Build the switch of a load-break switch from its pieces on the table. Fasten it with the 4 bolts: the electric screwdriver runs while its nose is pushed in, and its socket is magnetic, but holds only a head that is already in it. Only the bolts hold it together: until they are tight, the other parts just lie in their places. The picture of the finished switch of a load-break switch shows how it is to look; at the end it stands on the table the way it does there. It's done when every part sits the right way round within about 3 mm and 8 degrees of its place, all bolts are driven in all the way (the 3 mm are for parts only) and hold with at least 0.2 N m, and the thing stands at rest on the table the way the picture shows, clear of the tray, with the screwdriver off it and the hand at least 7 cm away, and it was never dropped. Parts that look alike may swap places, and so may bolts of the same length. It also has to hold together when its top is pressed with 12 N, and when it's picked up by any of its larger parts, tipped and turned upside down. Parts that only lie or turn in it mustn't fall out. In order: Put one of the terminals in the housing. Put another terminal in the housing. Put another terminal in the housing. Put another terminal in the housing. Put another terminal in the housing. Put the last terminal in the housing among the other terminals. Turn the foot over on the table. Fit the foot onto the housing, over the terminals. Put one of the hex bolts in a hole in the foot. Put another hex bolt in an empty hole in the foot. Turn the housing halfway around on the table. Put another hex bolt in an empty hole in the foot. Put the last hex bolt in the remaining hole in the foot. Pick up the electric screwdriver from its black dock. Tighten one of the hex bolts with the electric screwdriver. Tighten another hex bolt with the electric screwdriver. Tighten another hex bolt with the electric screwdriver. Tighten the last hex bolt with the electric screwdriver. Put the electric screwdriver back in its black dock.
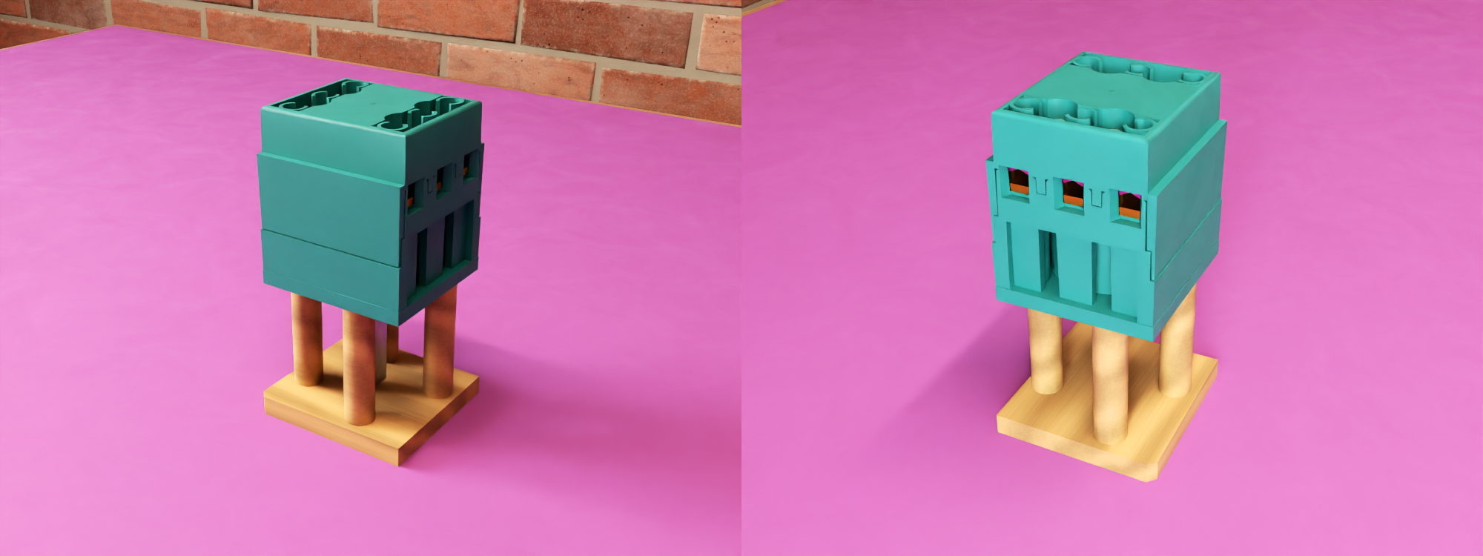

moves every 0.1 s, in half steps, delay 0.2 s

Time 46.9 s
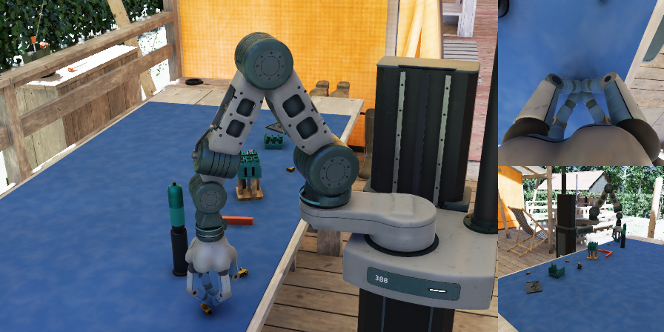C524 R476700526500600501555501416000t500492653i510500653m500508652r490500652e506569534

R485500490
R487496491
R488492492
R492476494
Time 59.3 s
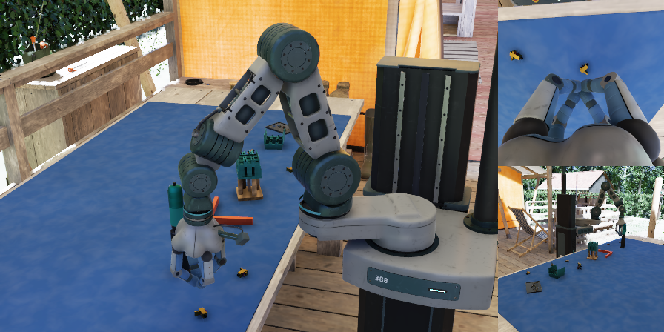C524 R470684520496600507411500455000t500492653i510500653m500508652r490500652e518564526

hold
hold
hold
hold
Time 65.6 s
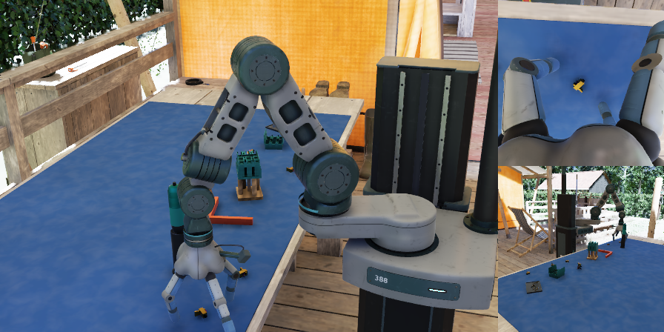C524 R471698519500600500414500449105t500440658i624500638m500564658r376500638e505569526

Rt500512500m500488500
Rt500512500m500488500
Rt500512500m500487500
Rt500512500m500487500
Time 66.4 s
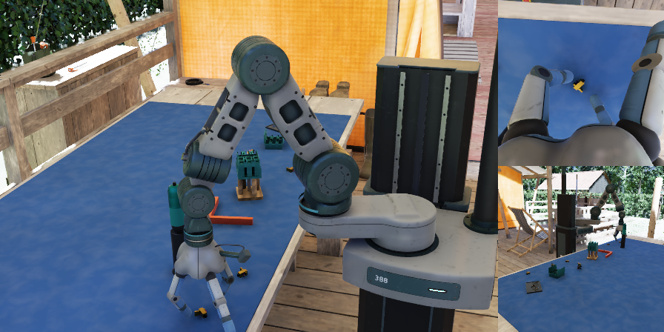C524 R471698519500600500414500449047t500470658i624500638m500536658r376500638e505569526

Rt500506498i499500501m500492497r501500501
Rt500516493i497500503m500479489r503500503
Rt500522487i493500506m500469480r507500506
Rt500515491i493500506m500476486r507500506
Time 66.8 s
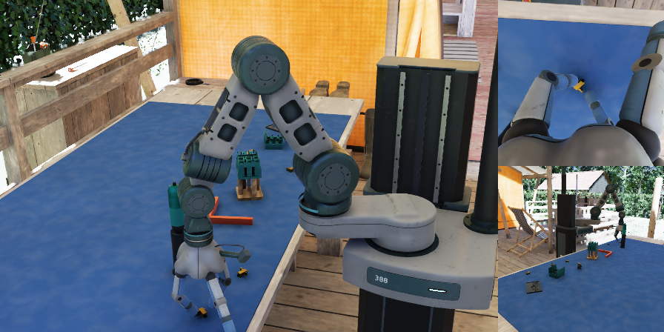C524 R471698519500600500414500449023t500480657i624500638m500522658r376500638e505569526

R500508500500502500500t500505497i493500506m500490495r507500506
R502518501t500487507i505500495m500513509r495500495
R500518500500502500500m500513508
Rr494500494
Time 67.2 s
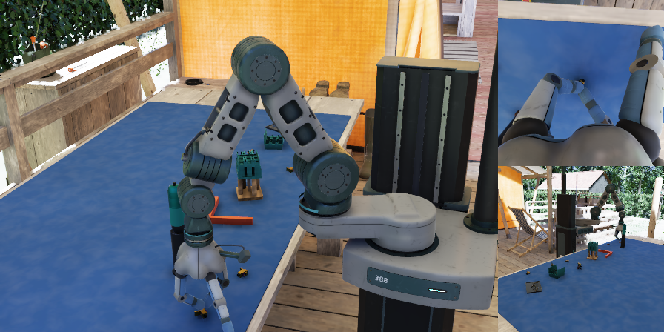C524 R471699519500600500414500450000t500493651i617500644m500507649r383500644e504570526

Rr497500497
hold
hold
hold
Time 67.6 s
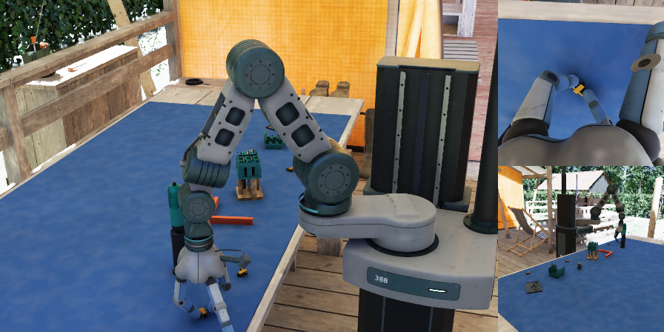C524 R471701519500600500413500450019t500481658i624500639m500519657r377500639e502571526

R501500498
R501502498
hold
R500502500
R500502500
R500504500
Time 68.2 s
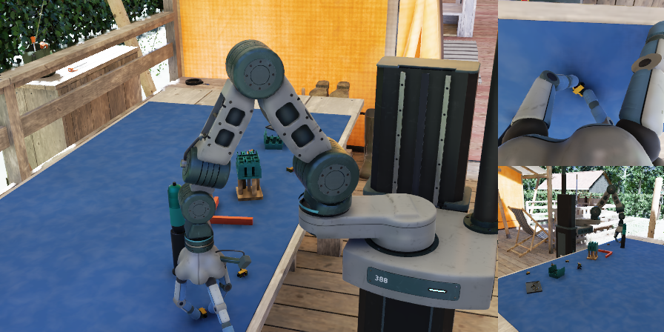C524 R472701519500600500413500450020t500480658i624500638m500519657r376500638e502571525

hold
R501502498
hold
hold
R500502500
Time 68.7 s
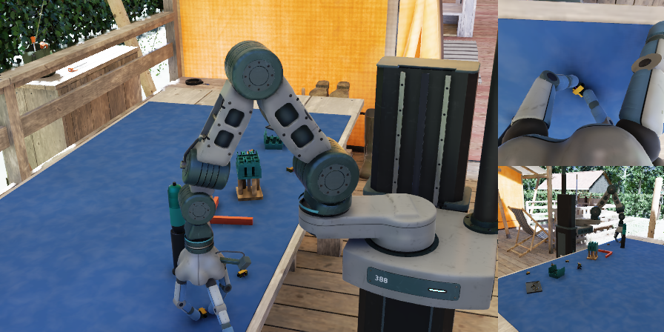C524 R471702519500600500413500451020t500480658i624500638m500519657r376500638e502571525

hold
R500502500
R500500500
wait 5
Rt500506500m500496501
R500504500
R500506500t500506500m500495500
Rt500506500m500494500
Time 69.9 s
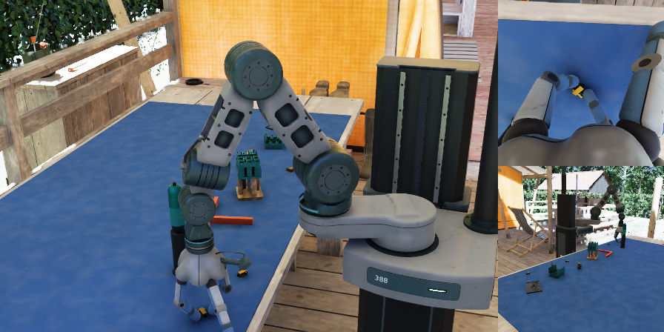C524 R472702518500600500413500450015t500483658i624500638m500518658r376500638e501571525

R500506500t500506500m500494500
Rt500506500m500497500
Rt500503498m500495497r501500501
Rt500505496i497500502m500490494r504500504
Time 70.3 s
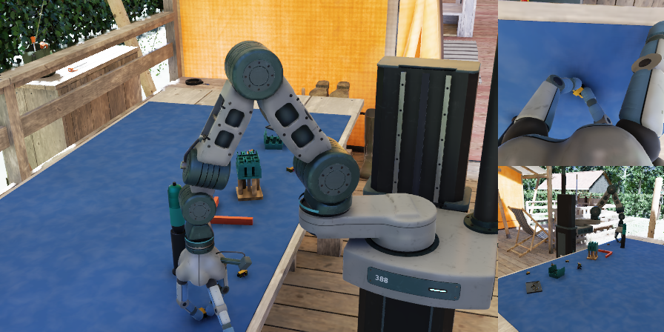C524 R472702518500600500413500451006t500488659i624500638m500514659r376500638e501571525

Rt500507494i493500506m500486491r507500506
Rm500488493
Rt500508496i493500505m500488494r507500505
R500502500i493500505m500489495r507500505
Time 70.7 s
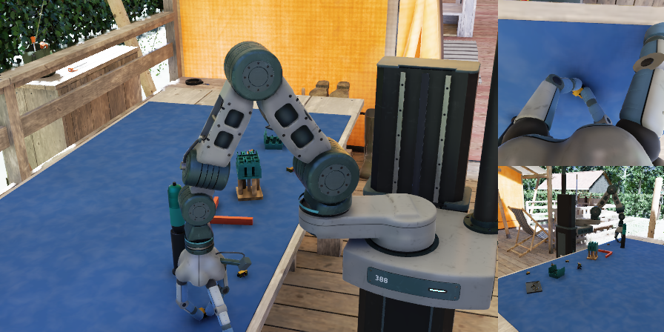C524 R472702518500600500413500450004t500489657i620500642m500512657r381500642e501572525

R500494500t500507497i493500505m500490495r507500505
R500486500i493500505r507500505
R500474500i493500505m500490495r507500505
R500466500i493500504r507500504
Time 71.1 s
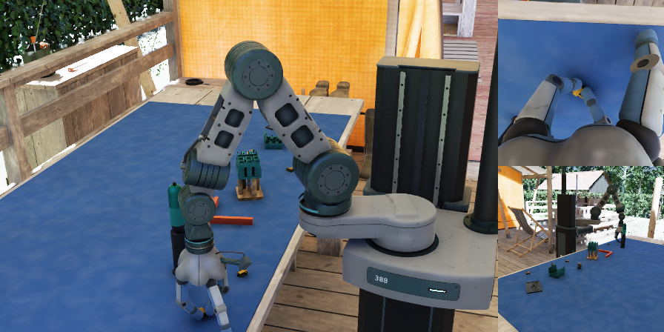C524 R472702518500600500413500450004t500489657i612500648m500513657r389500648e502571525

R502458501t500506497i493500504r507500504
R502456501i493500504
R502460501i493500503m500491495r505500503
R501470498r504500502
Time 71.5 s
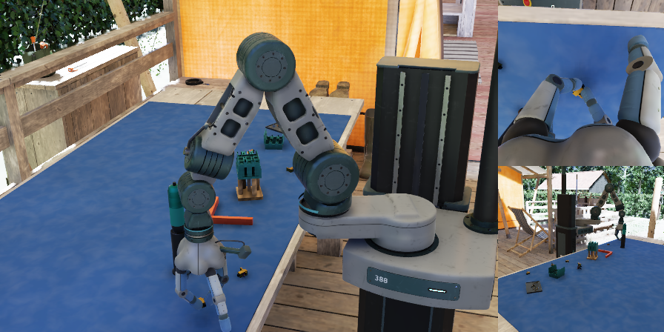C524 R472694518499600500413500450004t500489657i604500653m500513657r397500653e508568526

hold
R500496500i499500501
Rr502500500
hold
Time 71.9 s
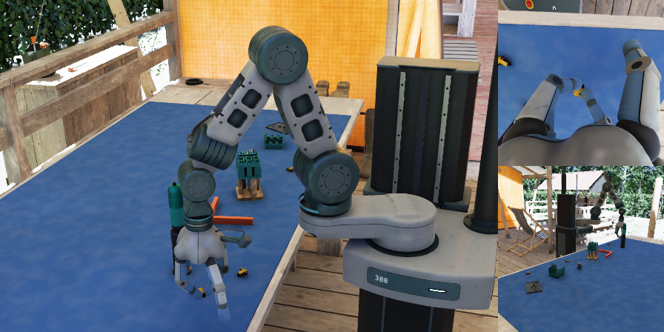C524 R472689518500600500413500451004t500489657i598500655m500513657r401500655e513565528

Rr501500500
hold
R500496500
R499480502
R499458502
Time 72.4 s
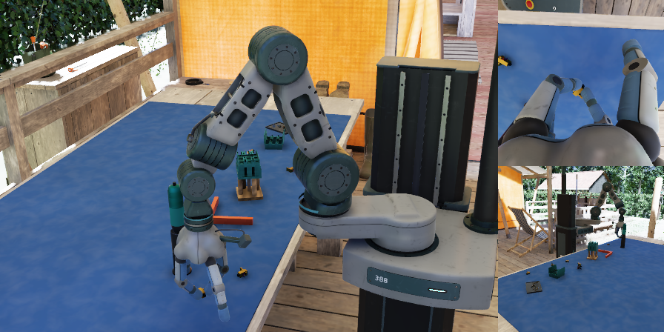C524 R472689519500600500413500451004t500489657i598500656m500513657r403500655e513565528

R499432502
R500410500
R497396501
R496392499
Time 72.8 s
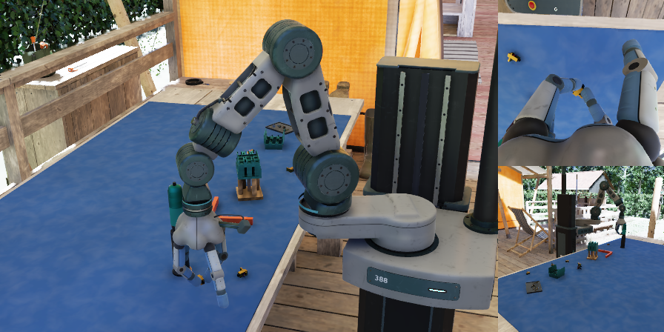C524 R472679519499600500413500451004t500489657i598500656m500513657r403500655e520563529

R497394501
R499400502
R499412502
R499426502
